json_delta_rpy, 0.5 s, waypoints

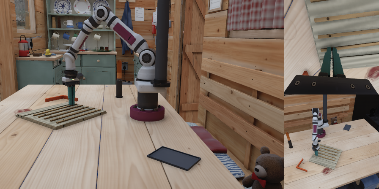R 385 -155 794, 1 0 -100, 80 60 1, 5. Camera 188 1221 1149, -13 -97 -22, -99 12 2

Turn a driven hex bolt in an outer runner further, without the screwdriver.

{"arm": {"position": {"x": -0.1, "y": 0.3, "z": -9.7}, "rotation": {"roll": 0.1, "pitch": 0.2, "yaw": 8.7}, "grip": 0.00}}
